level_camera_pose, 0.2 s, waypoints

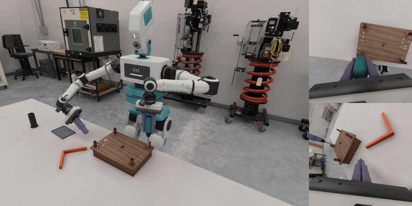R -421 619 916, 69 59 -41, -66 75 -2, 2. L -13 498 767, 0 100 0, -97 0 23, 37. Base. Camera 687, 1 40 92, 100 -4 0
R395655479569559459434575498002 L497624442500600500403500523037 B500500500

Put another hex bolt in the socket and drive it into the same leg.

R401653476575549455436569466003 L497625442500600499403500524000
